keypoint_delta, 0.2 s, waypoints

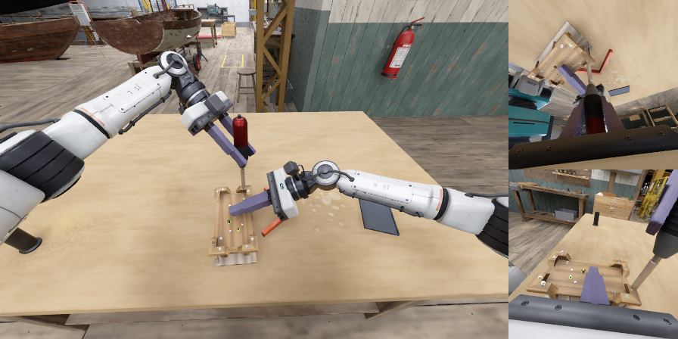R -55 430 292, -89 46 -7, -9 0 100, 0. L -22 297 370, 64 69 -34, 47 0 88, 36. Base. Camera 1276, 0 68 73, 100 0 0

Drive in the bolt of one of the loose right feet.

R501505500500500499500500499 L499499500485498468519498532 B500500500
